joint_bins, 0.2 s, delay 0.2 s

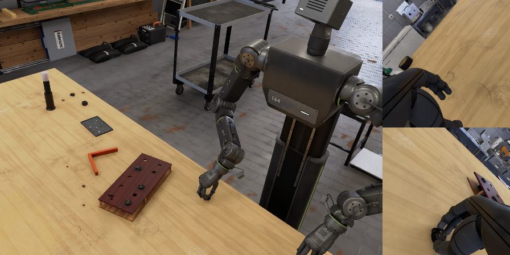R joints -8 27 -44 113 -22 -74 72, 351 -140 780, 1 -1 -100, 95 -31 2, 16, tips 13 23 104, 20 51 106, 5 52 106, -8 36 47, -18 35 43. L joints 18 78 -53 123 30 -40 50, 404 293 902, 0 0 -100, -97 26 0, 42, tips 12 -12 104, 20 -67 106, 5 -67 105, -8 -34 55, -17 -33 50. Torso joints 817. Base. Camera 1167 432 1787, -63 -53 -57, -68 73 8

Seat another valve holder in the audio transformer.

124 125 135 135 128 125 119 5 128 128 128 128 128 128 127 129 128 128 127 129 128 128 130 128 128 128 128 128 128 128 133 128 128 128 128 128 128 128 128 128 128 128 128 128 128 128 128 128 128 128
